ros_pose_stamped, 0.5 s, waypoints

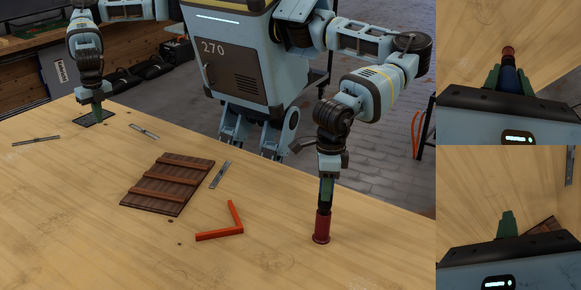R 452 -270 153, 0 0 -100, -98 20 0, 0. L 375 526 155, 0 0 -100, -87 -50 0, 35. Base. Camera 1262 930 836, -66 -56 -50, -63 78 -3
right_pose: {position: {x: 0.4522, y: -0.2700, z: 0.1535}, orientation: {x: -0.634, y: 0.773, z: 0.002, w: 0.001}}
right_gripper: {position: 0.0000}
left_pose: {position: {x: 0.3745, y: 0.5263, z: 0.1547}, orientation: {x: -0.866, y: 0.500, z: -0.001, w: 0.001}}
left_gripper: {position: 0.0354}
base: {forward: 0.0000, left: 0.0000, turn_left: 0.000}

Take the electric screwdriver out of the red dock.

right_pose: {position: {x: 0.4521, y: -0.2701, z: 0.1535}, orientation: {x: -0.634, y: 0.773, z: 0.002, w: 0.001}}
right_gripper: {position: 0.0008}
left_pose: {position: {x: 0.3744, y: 0.5265, z: 0.1826}, orientation: {x: -0.866, y: 0.500, z: 0.001, w: -0.002}}
left_gripper: {position: 0.0004}
